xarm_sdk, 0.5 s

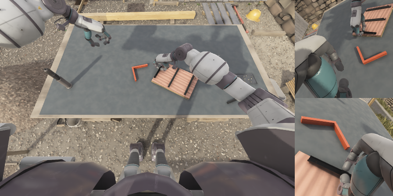R 666 -99 30, 2 3 -100, 53 85 3, 1, tips 24 43 133, 27 71 135, 9 56 79. L 679 282 245, 0 0 -100, -35 94 0, 10, tips 24 -36 134, 26 -80 135, 8 -54 93. Base. Head 0 68. Camera 130 0 725, 38 0 -93, 0 -100 0
right.set_servo_cartesian([666.4, -99.4, 29.9, 178.1, 0.0, 148.1])
right.set_gripper_position(4)
right.move_thumb(24.3, 42.6, 133.1)
right.move_index(27.4, 71.3, 135.1)
right.move_middle(8.7, 55.9, 78.5)
left.set_servo_cartesian([679.2, 281.6, 245.2, 179.9, 0.0, -159.6])
left.set_gripper_position(73)
left.move_thumb(24.2, -36.4, 133.5)
left.move_index(26.0, -79.7, 135.2)
left.move_middle(8.5, -54.4, 92.9)
base.move(0.0, 0.0, 0.0)
head.move(0.1, 67.9)

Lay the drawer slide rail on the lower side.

right.set_servo_cartesian([666.7, -99.0, 25.9, 178.3, -2.2, 148.1])
right.set_gripper_position(2)
right.move_thumb(24.9, 47.3, 131.1)
right.move_index(28.0, 67.2, 133.2)
right.move_middle(8.7, 55.1, 79.2)
left.move_thumb(24.2, -35.7, 133.6)
left.move_index(25.8, -79.9, 135.2)
left.move_middle(8.4, -54.5, 93.1)
